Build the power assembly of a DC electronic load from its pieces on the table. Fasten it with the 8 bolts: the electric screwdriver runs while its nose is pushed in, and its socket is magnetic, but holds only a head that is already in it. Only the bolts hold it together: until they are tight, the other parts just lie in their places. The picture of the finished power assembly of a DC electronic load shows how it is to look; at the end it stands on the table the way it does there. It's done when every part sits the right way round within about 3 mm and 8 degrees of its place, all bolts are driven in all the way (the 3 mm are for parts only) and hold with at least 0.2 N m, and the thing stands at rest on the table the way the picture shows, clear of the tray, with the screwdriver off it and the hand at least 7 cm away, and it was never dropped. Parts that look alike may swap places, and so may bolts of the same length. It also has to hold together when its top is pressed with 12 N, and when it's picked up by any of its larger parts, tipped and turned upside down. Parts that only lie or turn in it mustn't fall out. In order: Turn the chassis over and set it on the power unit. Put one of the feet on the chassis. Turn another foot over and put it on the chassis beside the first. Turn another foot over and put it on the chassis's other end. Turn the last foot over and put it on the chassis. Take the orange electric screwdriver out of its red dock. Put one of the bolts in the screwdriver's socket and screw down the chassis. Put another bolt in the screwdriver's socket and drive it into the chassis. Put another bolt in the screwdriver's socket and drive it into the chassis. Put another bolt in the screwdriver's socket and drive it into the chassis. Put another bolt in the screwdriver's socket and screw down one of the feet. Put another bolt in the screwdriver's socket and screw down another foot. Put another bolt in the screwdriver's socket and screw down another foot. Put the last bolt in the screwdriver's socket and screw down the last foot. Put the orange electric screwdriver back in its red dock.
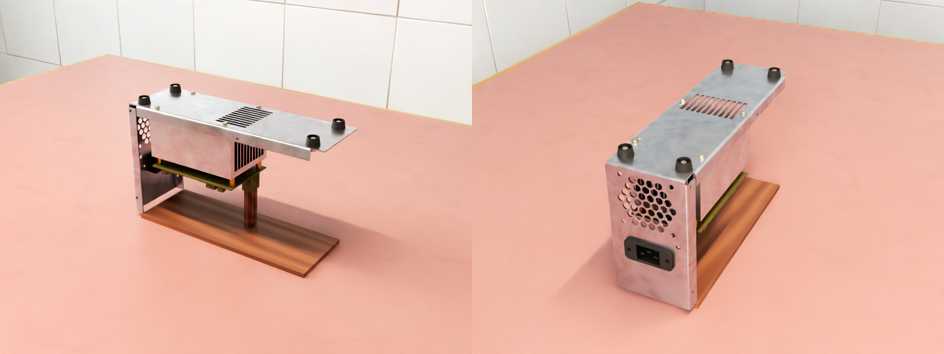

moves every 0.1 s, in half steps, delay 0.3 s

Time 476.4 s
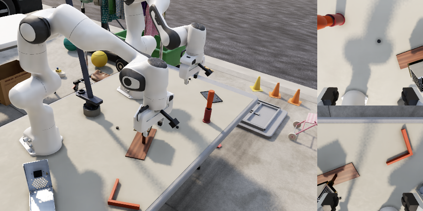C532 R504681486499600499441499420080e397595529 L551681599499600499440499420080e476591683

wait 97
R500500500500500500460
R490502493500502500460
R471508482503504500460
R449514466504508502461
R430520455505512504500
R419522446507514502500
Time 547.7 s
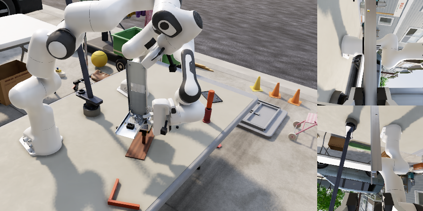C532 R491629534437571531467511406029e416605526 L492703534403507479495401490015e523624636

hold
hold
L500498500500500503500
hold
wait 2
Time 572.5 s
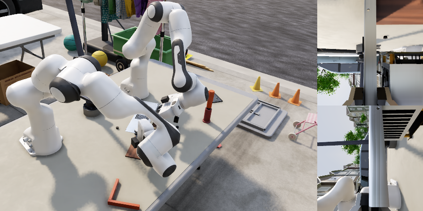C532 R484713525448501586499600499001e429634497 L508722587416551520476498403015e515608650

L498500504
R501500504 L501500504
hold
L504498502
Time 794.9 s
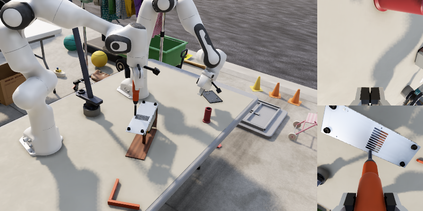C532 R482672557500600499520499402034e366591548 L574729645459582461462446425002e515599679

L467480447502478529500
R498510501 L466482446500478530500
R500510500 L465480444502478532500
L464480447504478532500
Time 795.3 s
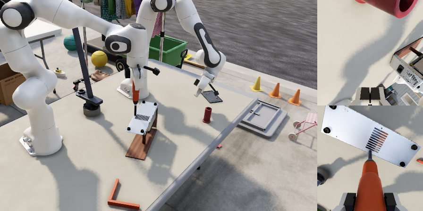C532 R482672557500600499520499402034e365591548 L566725634451574453488441420002e514599678

L466478446504480532500
L466478446504482532500
R498510501 L464476447504482532500
L463476448504482532500
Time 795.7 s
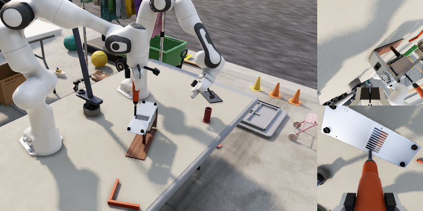C532 R482673557500600499520499402034e366591548 L559721622444563446515443419002e513599676

L464476447506484534500
L463480445507486535500
R500510500 L463480445507486535500
L463482445506486534500
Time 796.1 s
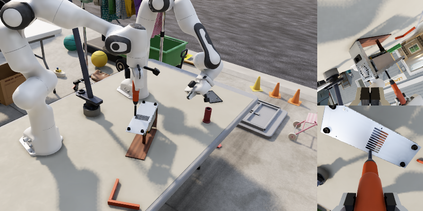C532 R482673557500600499520499402034e365591548 L552716611439552440538453420002e513599674

L464480447506488534500
L464480447507490535500
R500510500 L466478446508490537500
L463480442507492535500
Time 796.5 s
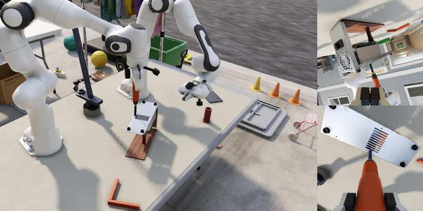C532 R482673557500600499520499402034e366591548 L544711599434539436556469423002e514599671

L459486443506492528500
L455494448504494522500
L459502456
R498508501 L471506469501498504500
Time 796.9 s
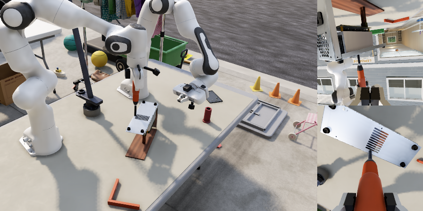C532 R482673557500600499520499402034e366591548 L537707588430525433567490426002e515601668

L485502484
hold
L501500502
hold
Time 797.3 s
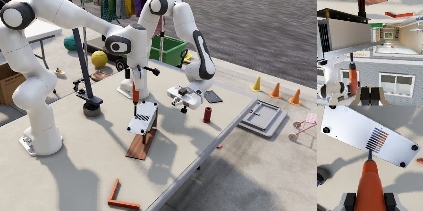C532 R482673557500600499521499402034e366591548 L529707578430519432569498428002e516602665

hold
hold
L500500500
hold
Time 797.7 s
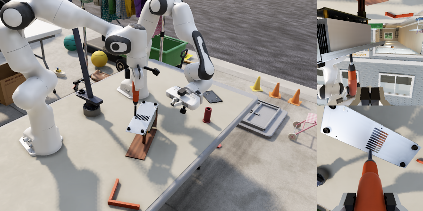C532 R482673557500600499520498402034e366591548 L528707578430520432570499428002e515602665

hold
hold
hold
hold
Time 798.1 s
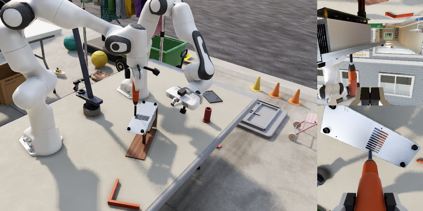C532 R482673557500600498520498402034e366591548 L528707578430520431570499428002e515602665

hold
hold
hold
hold
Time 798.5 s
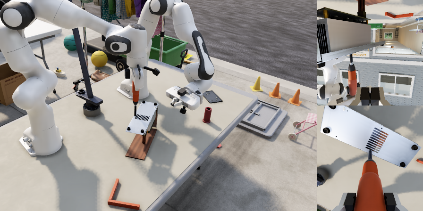C532 R482673557500600498520498402034e366591548 L528707578430520431570499428002e515602665

R499502498
R497482500
R501460502502504499500
R516444508500512500500
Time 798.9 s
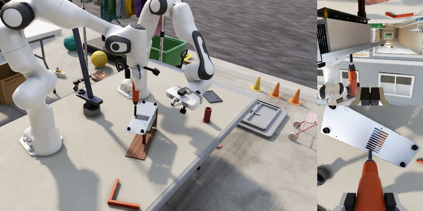C532 R482673557500600498520498402034e366591548 L528707578430520431570499428002e515602665

R535444513500520500500
R551464524500530500500
R561480527500536500500
R565488529500538500500
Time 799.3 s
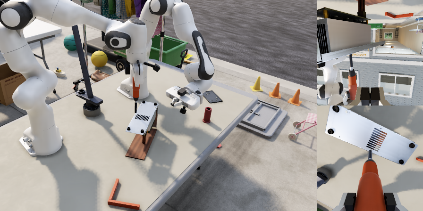C532 R483666558501600499517499401034e364591549 L528707578430520431570499428002e515602665

R565488526500538500500
R563486527502538499500
R564488524502538499500
R565488526502538499500
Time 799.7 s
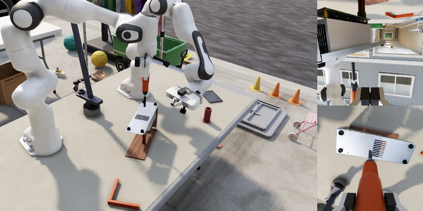C532 R495661563500600499492499400034e376591547 L528707578430520431570499428002e515602665

R566488527500538500500
R566488530500538500500
R563488530500536500500
R562488528500536497500
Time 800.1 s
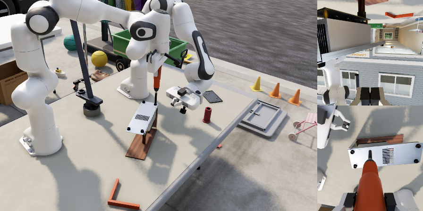C532 R508659568500600499464499407034e390593545 L528707578430520431570499428002e515602665

R558488526500536497500
R547490519502530499500
R535494513500520500500
R518496507
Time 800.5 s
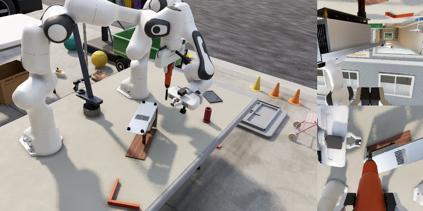C532 R521656574500600499439499420034e405598543 L528707578430520432570499428002e515602665

R505496504
R500496500502500499500
hold
hold
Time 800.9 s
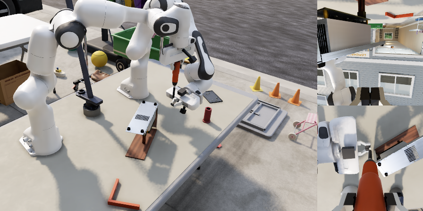C532 R529655577499600499428499431034e413602543 L528707578430520432570499428002e515602665

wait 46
R500502500
R500510500
R500516500
R499518498
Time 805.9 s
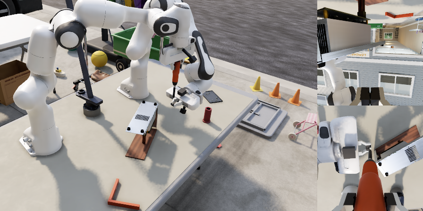C532 R529655577500600499428500431034e413602543 L528707578430520431570499428002e515602665

R499516498
R499516498
R500512500
R500508500
